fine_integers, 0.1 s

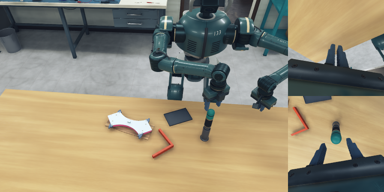R 488 35 270, 0 0 -100, -50 87 0, 56. L 394 304 173, -18 19 -97, -76 -64 1, 7. Base. Camera 1271 -171 1123, -69 -11 -72, -12 99 -4
48807,3457,26958,8149,-30301,-62,5590,39360,30361,17261,-27355,12730,3694,721,0,0,0

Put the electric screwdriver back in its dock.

48809,3460,28058,8151,-30278,-38,5590,39361,30358,17260,-27360,12729,3700,861,2,-15,0
